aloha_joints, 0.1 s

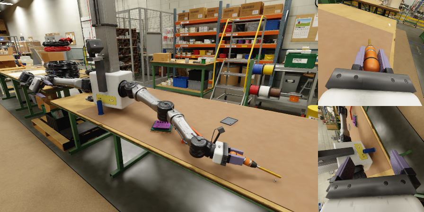R joints 105 80 -87 117 -26 77 5, 365 -281 234, -20 84 -50, 44 -38 -82, 92. L joints 67 69 -75 24 2 -51 -82, 373 995 80, -13 99 -10, 99 13 -1, 31. Torso joints 111. Base. Camera 1053 982 537, -83 -44 -35, -46 89 -2
[1.172, 1.201, -1.309, 0.420, 0.034, -0.894, -1.435, 0.33, 1.830, 1.391, -1.525, 2.038, -0.451, 1.337, 0.094, 0.98, 0.111, 0.000, 0.000, 0.000]

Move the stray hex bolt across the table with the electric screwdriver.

[1.174, 1.186, -1.312, 0.407, 0.016, -0.851, -1.427, 0.00, 1.829, 1.391, -1.525, 2.039, -0.451, 1.335, 0.094, 0.98, 0.111, 0.000, 0.000, 0.000]
